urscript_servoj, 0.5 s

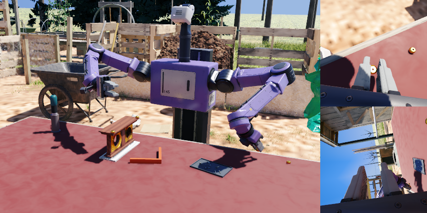R joints 140 62 31 116 61 -36 149, 534 -121 282, 42 91 0, 0 0 -100, 30. L joints 149 70 8 114 -34 -134 49, 293 469 52, -61 35 -71, 50 87 0, 17. Torso joints 629. Base. Camera 1642 650 593, -86 -43 -27, -45 89 2
servoj([2.4518, 1.0756, 0.5473, 2.0264, 1.0562, -0.6309, 2.6007]) # right
rq_move(175) # right
servoj([2.5980, 1.2162, 0.1460, 1.9963, -0.5866, -2.3397, 0.8613]) # left
rq_move(209) # left
set_torso([0.629])
set_base([0.000, 0.000, 0.0000])

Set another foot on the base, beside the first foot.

servoj([2.4429, 1.0790, 0.5514, 2.0287, 1.0612, -0.6282, 2.5879]) # right
servoj([2.5817, 0.9068, 0.2482, 1.9692, -0.1143, -2.1872, 1.0898]) # left
rq_move(222) # left
set_torso([0.631])
set_base([0.000, 0.000, 0.0002])
